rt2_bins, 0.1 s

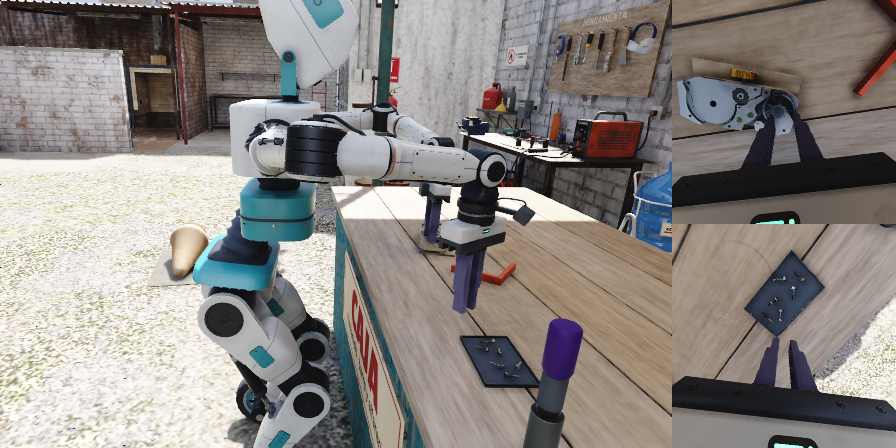R 432 -436 87, 0 0 -100, -82 -57 0, 17. L 477 47 51, -2 0 -100, 8 -100 0, 31. Base. Camera 166 -1172 479, 2 95 -31, 100 -2 3

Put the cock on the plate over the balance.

0 128 128 128 128 128 128 221 128 128 129 128 128 128 164 128 128 128
